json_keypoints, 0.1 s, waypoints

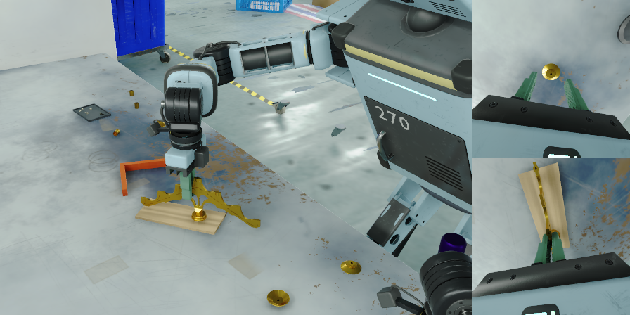R 537 -228 831, 0 0 -100, -78 -62 0, 4. L 504 384 804, 0 0 -100, -98 18 0, 55. Base. Camera 975 624 1442, -48 -73 -48, -84 55 1
{"right": {"points": [536.8, -227.8, 951.2, 546.0, -220.5, 831.2, 527.1, -235.6, 831.2]}, "left": {"points": [504.2, 384.7, 924.3, 467.4, 390.9, 804.3, 540.8, 377.6, 804.3]}, "base": [0.0, 0.0, 0.000]}

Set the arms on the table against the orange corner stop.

{"right": {"points": [536.6, -227.9, 954.2, 544.3, -221.9, 834.1, 528.7, -234.4, 834.2]}, "left": {"points": [504.6, 384.1, 924.7, 467.8, 390.3, 804.7, 541.2, 376.9, 804.7]}}
